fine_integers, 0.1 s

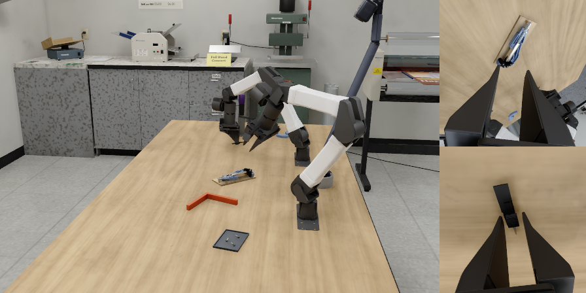R 379 -488 21, 4 1 -100, -19 98 1, 23. L 272 178 203, 35 -45 -82, 74 -41 54, 30. Camera 153 1757 693, 13 -95 -30, -99 -14 0
37878,-48826,2078,-3019,30883,168,2265,27250,17815,20264,22284,12144,1295,2975

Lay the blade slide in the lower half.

37878,-48826,2078,-3019,30883,168,2266,27249,17813,20263,22285,12143,1294,2974
